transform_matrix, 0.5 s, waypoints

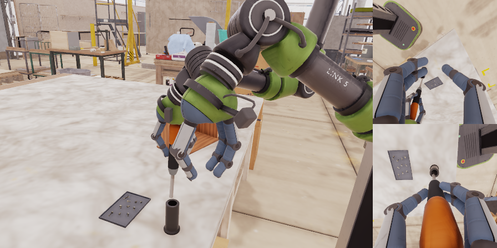R 490 36 250, -1 -2 -100, -97 22 1, 20, tips 0 -19 144, 12 17 145, -12 18 145. L 409 261 342, 2 -2 -100, 82 58 0, 26, tips 0 22 145, 12 -21 146, -12 -21 147. Base. Camera 407 650 565, 8 -93 -35, -99 -10 4
right matrix: -0.224 -0.975 -0.012 0.490 -0.974 0.224 -0.021 0.036 0.024 0.007 -1.000 0.250; gripper: 0.020; thumb: 0.000 -0.019 0.144; index: 0.012 0.017 0.145; middle: -0.012 0.018 0.145
left matrix: -0.575 0.818 0.018 0.409 0.817 0.576 -0.020 0.261 -0.026 0.003 -1.000 0.342; gripper: 0.026; thumb: 0.000 0.022 0.145; index: 0.012 -0.021 0.146; middle: -0.012 -0.021 0.147
base: 0.000 0.000 0.000

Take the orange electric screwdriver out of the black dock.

right matrix: -0.223 -0.975 -0.012 0.489 -0.975 0.223 -0.021 0.033 0.024 0.007 -1.000 0.196; gripper: 0.005; thumb: 0.000 -0.004 0.139; index: 0.012 0.006 0.140; middle: -0.012 0.003 0.139
left matrix: -0.575 0.818 0.018 0.409 0.817 0.576 -0.019 0.261 -0.026 0.004 -1.000 0.342; index: 0.012 -0.020 0.147
